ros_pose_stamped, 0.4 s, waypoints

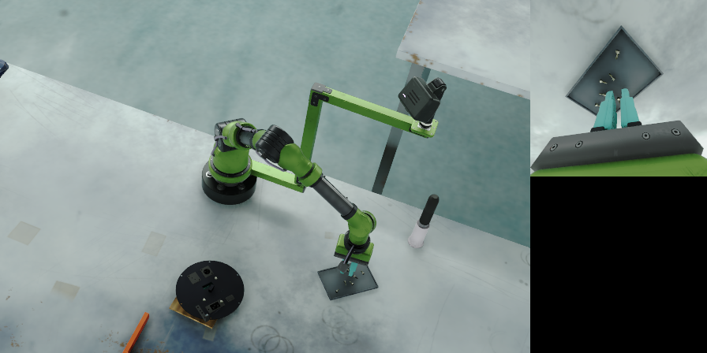R 162 436 789, -4 0 -100, 8 -100 0, 13. Camera 1297 494 2383, -64 -19 -75, -37 92 9
pose: {position: {x: 0.1625, y: 0.4359, z: 0.7891}, orientation: {x: 0.999, y: 0.040, z: -0.018, w: 0.002}}
gripper: {position: 0.0132}

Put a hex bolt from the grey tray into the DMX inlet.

pose: {position: {x: 0.1618, y: 0.4378, z: 0.7756}, orientation: {x: 0.998, y: 0.056, z: -0.019, w: 0.000}}
gripper: {position: 0.0094}
